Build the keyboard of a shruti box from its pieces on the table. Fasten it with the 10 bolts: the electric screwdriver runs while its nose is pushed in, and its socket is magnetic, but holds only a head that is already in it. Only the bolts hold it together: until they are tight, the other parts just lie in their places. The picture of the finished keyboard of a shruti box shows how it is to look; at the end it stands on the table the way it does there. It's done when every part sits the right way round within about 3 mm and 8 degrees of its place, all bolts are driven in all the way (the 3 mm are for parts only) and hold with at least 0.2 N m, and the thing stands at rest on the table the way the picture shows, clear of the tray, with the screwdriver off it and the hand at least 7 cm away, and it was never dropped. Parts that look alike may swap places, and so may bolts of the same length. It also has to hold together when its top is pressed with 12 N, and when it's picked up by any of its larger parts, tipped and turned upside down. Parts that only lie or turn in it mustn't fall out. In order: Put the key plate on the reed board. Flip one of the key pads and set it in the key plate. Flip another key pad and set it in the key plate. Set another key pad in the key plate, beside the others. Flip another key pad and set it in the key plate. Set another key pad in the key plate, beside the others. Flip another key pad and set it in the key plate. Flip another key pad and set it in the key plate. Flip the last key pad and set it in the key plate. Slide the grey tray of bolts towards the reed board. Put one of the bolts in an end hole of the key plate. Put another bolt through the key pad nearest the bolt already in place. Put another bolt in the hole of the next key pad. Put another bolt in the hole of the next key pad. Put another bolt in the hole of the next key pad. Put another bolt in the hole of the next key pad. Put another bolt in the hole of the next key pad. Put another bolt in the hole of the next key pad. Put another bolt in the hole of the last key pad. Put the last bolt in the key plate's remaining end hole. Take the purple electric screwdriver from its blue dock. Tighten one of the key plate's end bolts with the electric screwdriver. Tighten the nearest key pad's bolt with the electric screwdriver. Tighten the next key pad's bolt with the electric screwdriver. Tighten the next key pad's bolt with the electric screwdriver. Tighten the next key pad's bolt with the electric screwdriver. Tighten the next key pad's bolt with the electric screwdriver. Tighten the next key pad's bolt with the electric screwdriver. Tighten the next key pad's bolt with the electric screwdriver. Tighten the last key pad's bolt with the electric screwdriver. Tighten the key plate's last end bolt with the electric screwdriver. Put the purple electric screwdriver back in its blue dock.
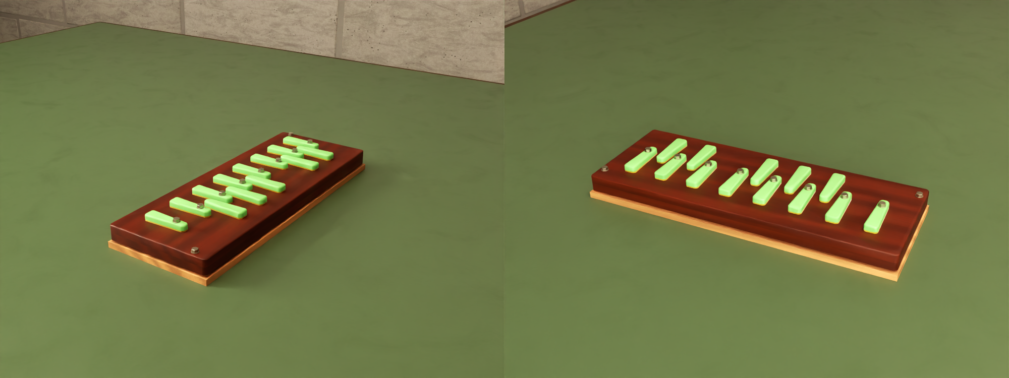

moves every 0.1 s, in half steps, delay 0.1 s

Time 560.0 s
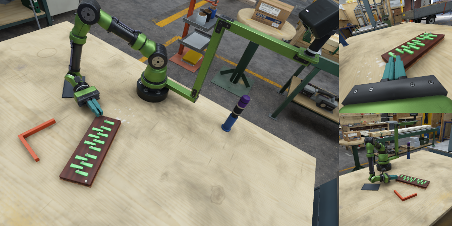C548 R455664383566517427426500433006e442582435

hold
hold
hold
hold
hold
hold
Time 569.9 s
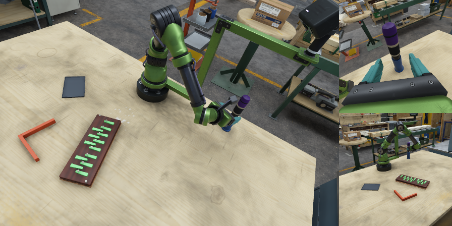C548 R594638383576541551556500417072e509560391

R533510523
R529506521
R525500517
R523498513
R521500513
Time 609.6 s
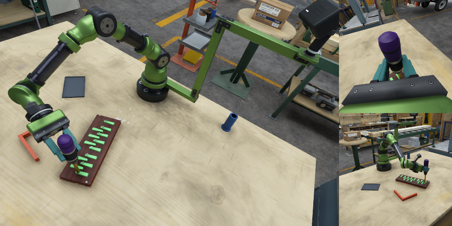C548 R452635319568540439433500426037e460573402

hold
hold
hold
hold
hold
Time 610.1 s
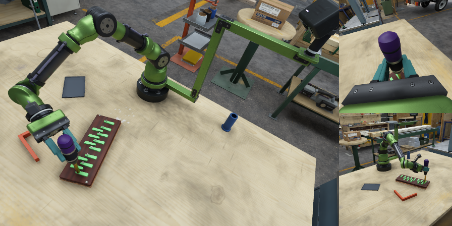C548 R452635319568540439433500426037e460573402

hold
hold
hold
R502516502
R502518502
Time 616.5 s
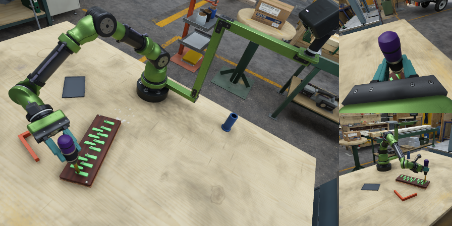C548 R452635319568539439433500426037e460573402

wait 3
R502514500
R502510500
R502504500
R504500502498500504500
R506500506496500506500
R510502510492500508500
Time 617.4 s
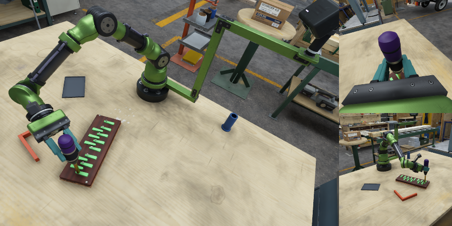C548 R453634319568540438433498426037e461572403

R513504511488500511500
R513504513489500513500
R515504513487500513500
R515506515487500513500
R515506515487500513500
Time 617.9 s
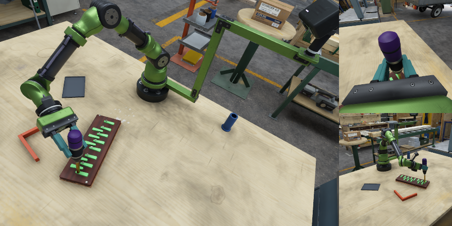C548 R456635322564540434434485427037e463567406

R515508517485500513500
R517510519485498515500
R517508517487498515500
R515508515487500513500
R508504510
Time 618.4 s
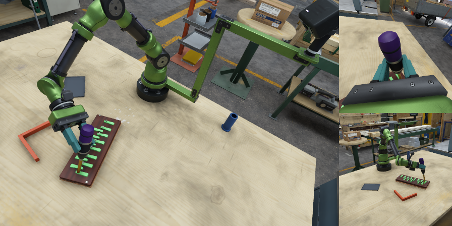C548 R461636327558538428437464431037e466562412

R504496504498498502500
R502488502
R500480500
R494480498506502498500
R488484497512502493500
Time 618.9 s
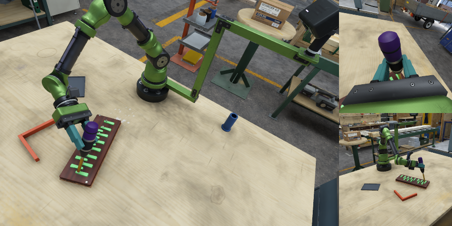C548 R461635328558538427439461431037e467561413

R484488493516502491500
R482492491520502489500
R482494493519502485500
R482494495517502483500
R482492493513500483500
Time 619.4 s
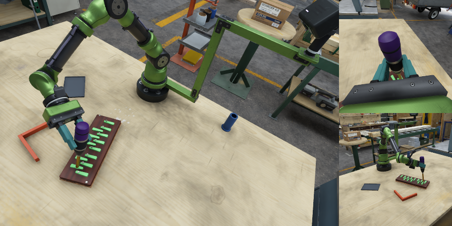C548 R457632326561544434434481427037e466563410

R482492491511500483500
R484492493511500483500
R486494493509500486500
R490496494504500490500
hold
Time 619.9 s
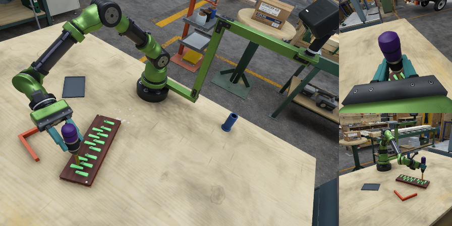C548 R452630324567541439433499426037e462568406

R498498500500500498500
hold
hold
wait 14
R500498502
R502498504
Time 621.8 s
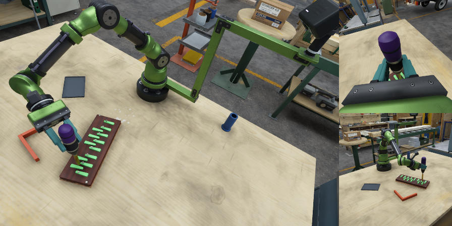C548 R452630324568541439433500426037e462569406

R506498508
R511500512
R511502512
R506504508
R502504504
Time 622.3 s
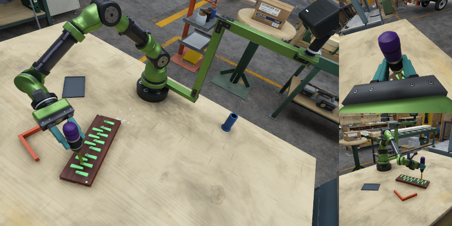C548 R454631327568541439433500426037e463567408

R500502500
R500502500
hold
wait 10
R500500500
R500502502
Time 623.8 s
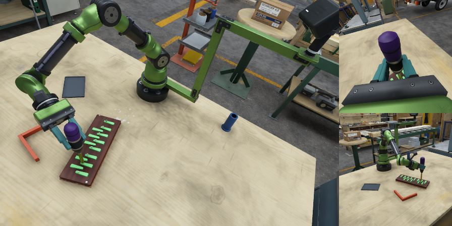C548 R454632327568541439433500426037e463567408

R500504500
hold
R502502498
R500504498
R500506500
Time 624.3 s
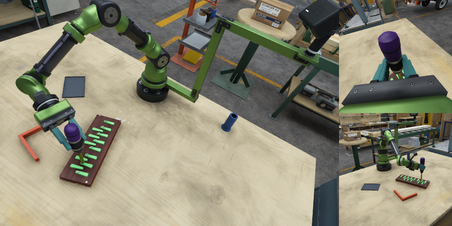C548 R454632327568541439433500426037e463567407

hold
R500504500
R500506500
hold
R500506502
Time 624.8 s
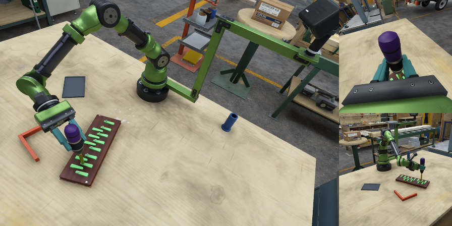C548 R454633327568540439433500426037e462568407

hold
hold
hold
hold
hold
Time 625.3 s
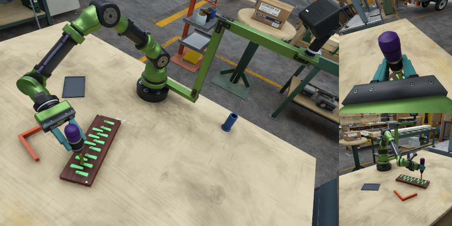C548 R454633327568540438433499426037e462568407

hold
R500504500
hold
hold
hold
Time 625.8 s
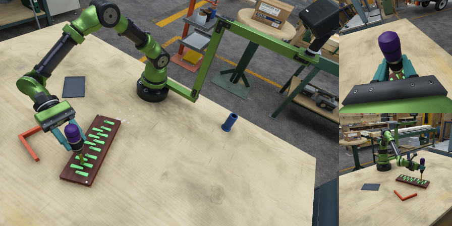C548 R454633327568540439433500426037e462568407

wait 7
R500506500
hold
R500508500
hold
hold
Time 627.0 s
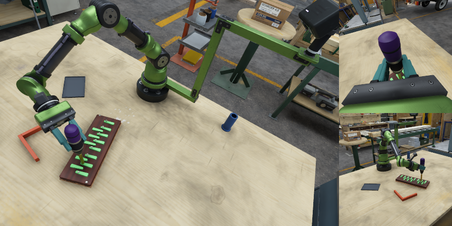C548 R454634327568540439433500426037e462568407

R502506500
R502508500
hold
R500508500
hold
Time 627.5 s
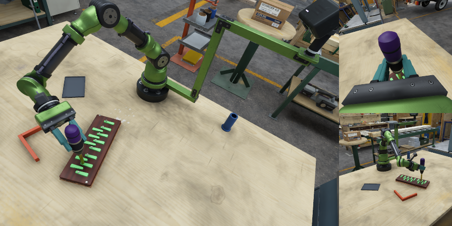C548 R454634327568540439433500426037e462568407

hold
R500508500
hold
hold
hold
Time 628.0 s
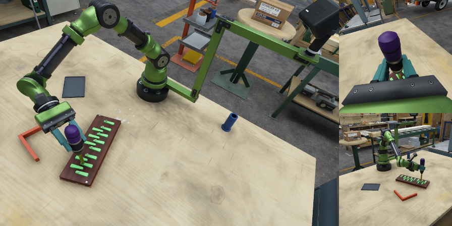C548 R454634327568540439433500426037e462568407

hold
hold
hold
hold
hold
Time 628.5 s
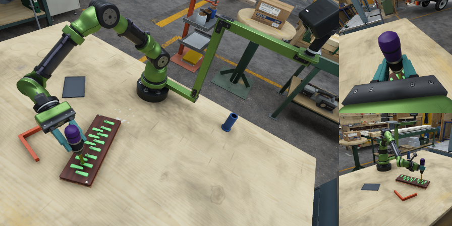C548 R454634327568540439433500426037e462568407

R502508500
R502510500
R500510500
R500510500
R502512500
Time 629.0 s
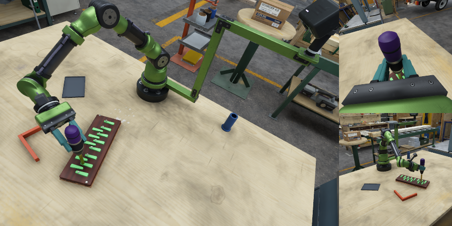C548 R454635327568540439433500426037e462568407

R502512500
hold
hold
R502512500
R502514500
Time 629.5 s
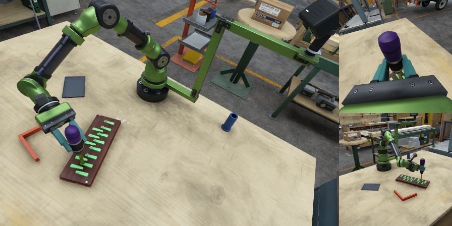C548 R454635327568540439433500426037e462568407

hold
hold
hold
hold
hold
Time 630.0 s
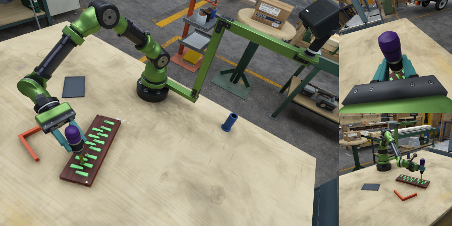C548 R454635327568540439433500426037e462569407

hold
hold
hold
hold
hold
